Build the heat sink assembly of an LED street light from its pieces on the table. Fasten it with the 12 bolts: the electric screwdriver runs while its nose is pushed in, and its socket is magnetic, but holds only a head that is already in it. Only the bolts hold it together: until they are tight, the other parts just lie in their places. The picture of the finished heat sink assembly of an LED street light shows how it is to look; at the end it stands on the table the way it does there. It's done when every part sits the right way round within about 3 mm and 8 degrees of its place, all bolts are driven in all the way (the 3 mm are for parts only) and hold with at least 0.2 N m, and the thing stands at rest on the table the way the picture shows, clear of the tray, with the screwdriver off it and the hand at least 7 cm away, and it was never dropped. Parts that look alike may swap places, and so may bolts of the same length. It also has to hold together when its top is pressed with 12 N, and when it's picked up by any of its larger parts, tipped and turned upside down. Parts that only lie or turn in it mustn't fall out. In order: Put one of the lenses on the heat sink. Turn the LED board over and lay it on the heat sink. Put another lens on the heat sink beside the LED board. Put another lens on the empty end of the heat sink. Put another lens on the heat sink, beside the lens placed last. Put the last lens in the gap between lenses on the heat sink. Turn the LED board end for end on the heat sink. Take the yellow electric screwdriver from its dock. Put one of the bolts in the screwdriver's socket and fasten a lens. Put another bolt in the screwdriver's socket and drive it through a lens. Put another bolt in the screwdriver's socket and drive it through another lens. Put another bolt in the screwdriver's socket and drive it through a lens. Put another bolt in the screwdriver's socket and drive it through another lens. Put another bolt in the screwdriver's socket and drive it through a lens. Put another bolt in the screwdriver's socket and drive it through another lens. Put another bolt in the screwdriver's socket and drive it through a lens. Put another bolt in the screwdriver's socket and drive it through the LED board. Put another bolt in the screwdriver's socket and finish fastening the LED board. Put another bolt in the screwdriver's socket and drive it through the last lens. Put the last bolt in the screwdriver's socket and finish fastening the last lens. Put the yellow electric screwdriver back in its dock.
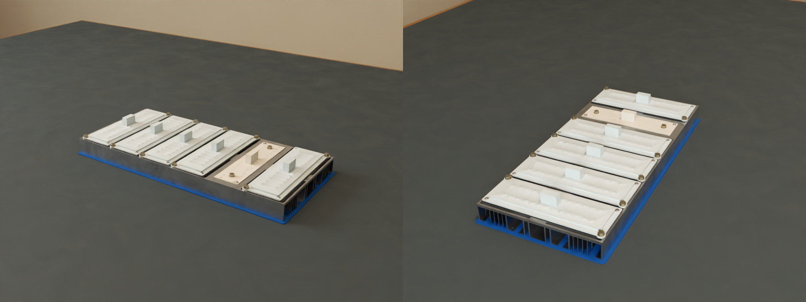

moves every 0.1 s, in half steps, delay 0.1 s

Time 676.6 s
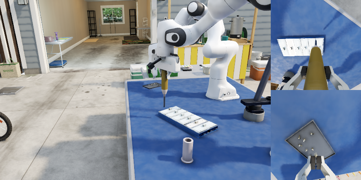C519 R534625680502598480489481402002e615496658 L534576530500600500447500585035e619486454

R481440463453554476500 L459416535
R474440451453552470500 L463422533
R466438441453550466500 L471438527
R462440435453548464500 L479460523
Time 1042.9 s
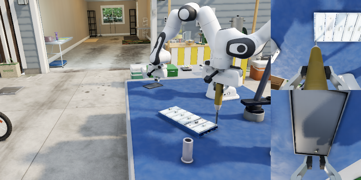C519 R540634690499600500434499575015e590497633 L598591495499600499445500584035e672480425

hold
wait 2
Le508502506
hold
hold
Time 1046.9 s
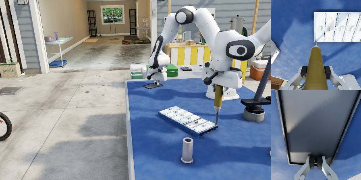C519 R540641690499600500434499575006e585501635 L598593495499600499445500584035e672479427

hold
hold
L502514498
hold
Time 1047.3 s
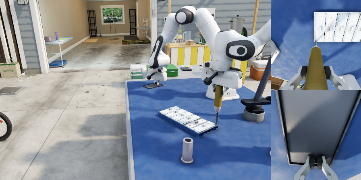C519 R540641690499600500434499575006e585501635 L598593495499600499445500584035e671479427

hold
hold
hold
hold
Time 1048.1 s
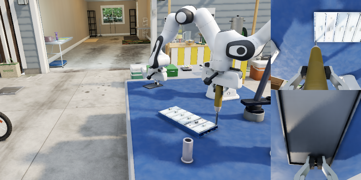C519 R540641690499600500434499575006e585501635 L598593495499600499445501584035e671479427

hold
hold
hold
hold
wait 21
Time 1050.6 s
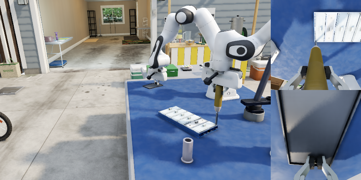C519 R540641690499600500434499575006e585501635 L598593495499600499445501584035e671479427

hold
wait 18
R496500498 L502502498
R490498494 L502486498
R486498490 L500462498
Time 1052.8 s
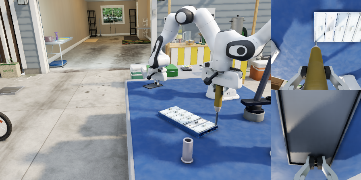C519 R539641689499600500434499575006e585501634 L598593495499600499445500584035e672479426

R486500492 L500442500
R490502494 L483430521
L460430551
L444438572
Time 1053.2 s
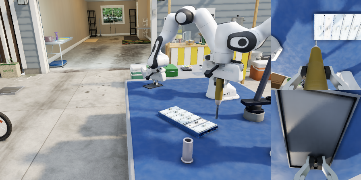C519 R537641688499600500434499575006e585502633 L597583497499600500445500584035e677481423

R500500500 L437444580
L435452580
L433458578
L428466572
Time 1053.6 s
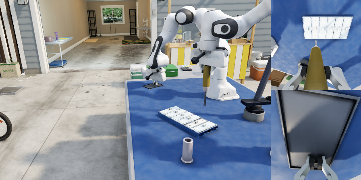C519 R537641688499600500434499575006e585502633 L585571513499600498445501584035e664477433

L418474567
L408478561
L402480553
L398480547
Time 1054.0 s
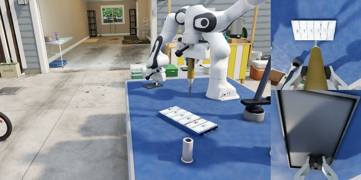C519 R537641688499600500434499575006e585502633 L568565527500600498445501584035e645478444

L395478541
L395476531
L395476523
L401476517
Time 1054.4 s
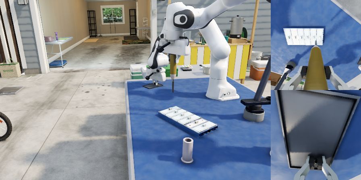C519 R537641688499600500434499575006e585502633 L543560537500600499445501584035e622485453

L408474513502500502500
L430478510
L454486508
L478492507
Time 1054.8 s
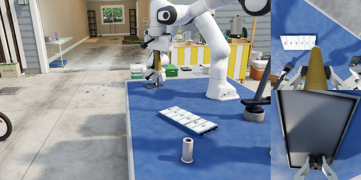C519 R537641688499600500434499575006e585502633 L526556539499600500445500584035e612491457

hold
L500496502
hold
hold
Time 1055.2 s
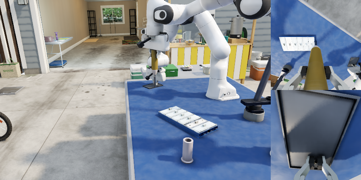C519 R537641688499600500434499575006e585502633 L524555540499600500445500584035e611492458

hold
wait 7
R500500500500500500514
R500500500500500500509
hold
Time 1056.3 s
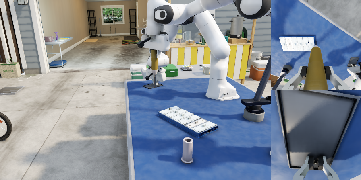C519 R537641688499600500434499575016e585502633 L524555540499600500445500584035e611492458

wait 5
R500496500
R500484500
R502470502500506500497
R512464508500522500500
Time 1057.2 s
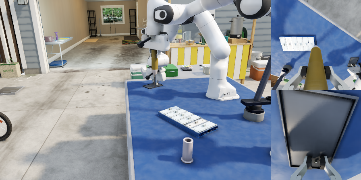C519 R537640688499600500434499575015e585501633 L524555540499600500445500584035e611492458

R520468513500534500497
R520482513500530500500
R514498508500518498500
R508506504500508498500
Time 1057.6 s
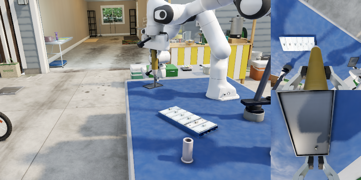C519 R540633690499600500450499586009e589497631 L524555540499600500445500584035e611492458

R502502502 L500498500
hold
hold
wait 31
R500508502500496500500
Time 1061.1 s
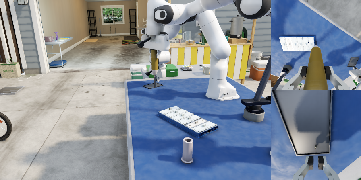C519 R541634690500600500453499588009e589497631 L524555540499600500445500584035e611492458

R502520504500490500500
R504528502500488500500
R502524500
R500518500
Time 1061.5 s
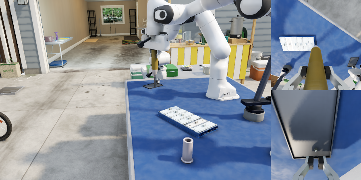C519 R541638691500600500447499585009e587499633 L524555540499600500445500584035e611492458

R498512502
R500508502
R502506500
R502504500
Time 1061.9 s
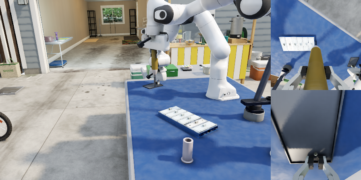C519 R541641691499600500447499585009e585501634 L524555540499600500445500584035e611492458

hold
hold
R498500500500500500497
hold
hold
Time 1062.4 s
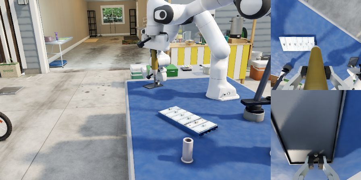C519 R541641691499600500447499585009e585501634 L524555540499600500445500584035e611492458

R500500500500500500497
hold
hold
hold
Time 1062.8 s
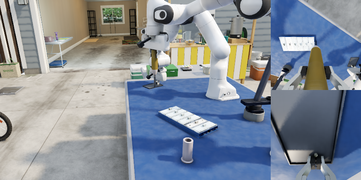C519 R541641691500600500447499585001e585502634 L524555540499600500445500584035e611492458

hold
R500500500500500500507
hold
hold
hold
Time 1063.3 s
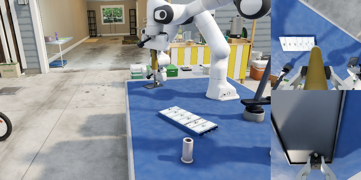C519 R541641691500600500447499585002e585502634 L524555540499600500445500584035e611492458

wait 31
R500498500
R500484500
R500466500
R500444502496496500500
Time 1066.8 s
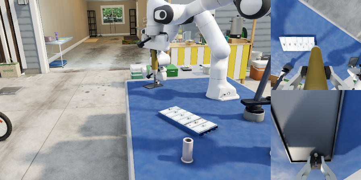C519 R541639691499600501447499585002e586501634 L524555540499600500445500584035e611492458

R502428498488492500500
R499414484478482499500
R495410462468474499500
R490422432466474501500
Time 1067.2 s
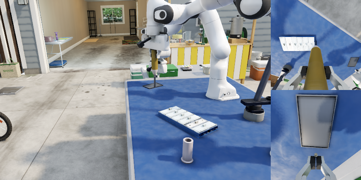C519 R541623689500599489439508579002e595492632 L524555540499600500445500584035e611492458

R487440408470478501500
R486454389472478503500
R490460388470478505500
R490468388468478505500
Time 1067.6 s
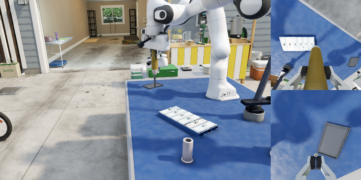C519 R538611669501595469426522564002e606485628 L524555540499600500445500584035e611492458

R488474386468478507500
R486480385468478509500
R486482383468480509500
R486488383470482509500
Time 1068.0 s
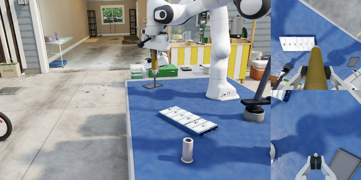C519 R535605642503584446415530543002e611483623 L524555540499600500445500584035e611492458

R484492385470482511500
R484496387470482511500
R484500387472484511500
R484502385472486513500
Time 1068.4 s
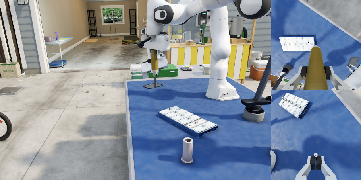C519 R531604618505572431408530525002e609483620 L524555540499600500445500584035e611492458

R484502385472486513500
R486502387469486515500
R486502389469488517500
R488502390467490517500
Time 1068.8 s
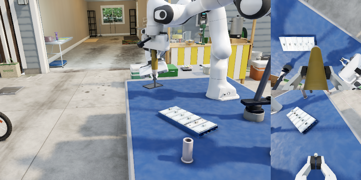C519 R528604597505559420404524511002e605485618 L524555540499600500445500584035e611492458

R490500384467488517500
R490502384467488519500
R488504388467492519500e457526479
R486504393471494517500
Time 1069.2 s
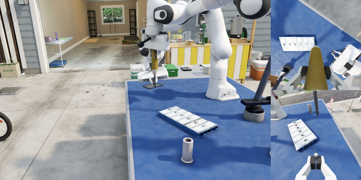C519 R525604573506540409401512498002e597488616 L524555540499600500445500584035e611492458

R485504403475496515500
R490504428482496511500
R496506454488498508500
R497502478
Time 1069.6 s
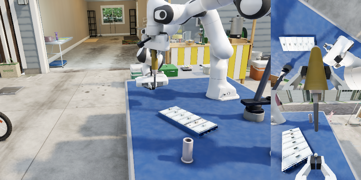C519 R523605555507526404400501493002e590493612 L524555540499600500445500584035e611492458

hold
hold
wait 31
L500498502500502500500
L500496510500510500500
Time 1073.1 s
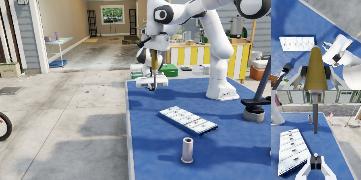C519 R522605554506525403400500494002e589494611 L524555540499600500445500584035e611492458

L497494522500520500500
L493492536500534500500
L491494544500544500500
R500500500498500500500 L493494544500544500500
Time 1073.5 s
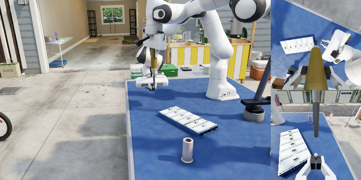C519 R522605554506525403400500494002e589494611 L523554547499600500467500594035e607496461

L495492538500538500500
L495494526500524500500
L495498516
L498498508
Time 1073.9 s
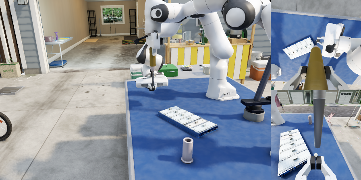C519 R522605554506524403400500494002e588494612 L522554553499600500486500599035e604500465

hold
hold
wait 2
L500498500500502500500
hold
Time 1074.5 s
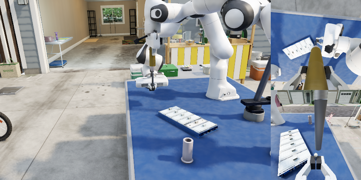C519 R522605554506524403400500494002e588494612 L522554553499600500486500599035e604501466

hold
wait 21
L502502502
L506510504
L508516504
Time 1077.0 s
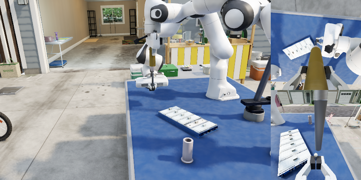C519 R522605554506524403400500494002e588494612 L522554554499600500486500599035e604501466

L504516502
L500512500
L500508498
L500504498
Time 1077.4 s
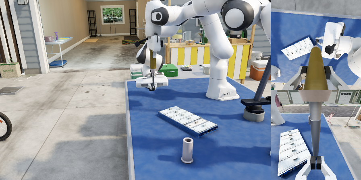C519 R522605554506524403400500494002e588494612 L523558554499600500486500599035e604501466

L500504500
hold
hold
hold
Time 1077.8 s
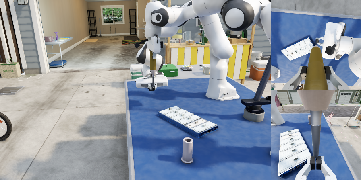C519 R522605554506525403400500494002e588494612 L523559554499600500486500599035e604501465

R500498500
hold
Le506496504
hold
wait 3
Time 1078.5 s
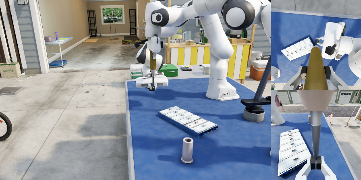C519 R522605554506525403400500494002e588494612 L523559554499600500486500599035e605500466

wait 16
R500500500500500500514
R500500500500500500510
hold
hold
hold
hold
R500500502500500500540
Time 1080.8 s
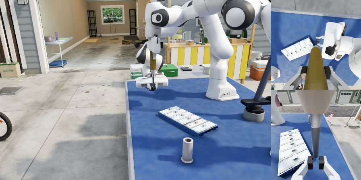C519 R522605554506525403400500494012e588494612 L523559554499600500486500599035e605500466

R500498506500500500540
R500498512500500500540 L500498498
R499496516500500500540 L503496484
R499496518500500500540 L503494468
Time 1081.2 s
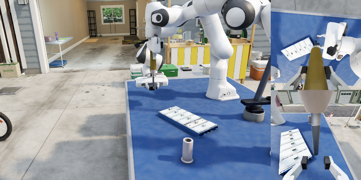C519 R522605556506524403400500494048e589494612 L523559553499600500486500599035e605499465

R499494518500500500532 L510498444
R499494518 L520508427
R499494516 L527518413
R499496516 L529524407
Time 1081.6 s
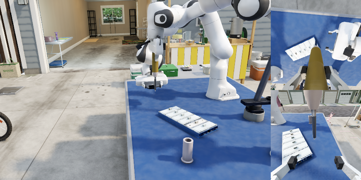C519 R522603559506524403400500494080e589494613 L526560541498600500486499599035e610493459

R500498510 L533528403
L535526405
L541526407
L547524408
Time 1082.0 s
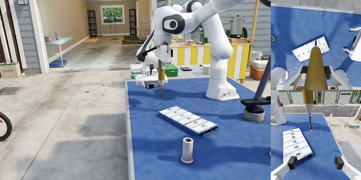C519 R522603561506524403400500494080e590493614 L534567518498600500486499599035e625482447

L557524414
L563526420
L570528428
L576528434
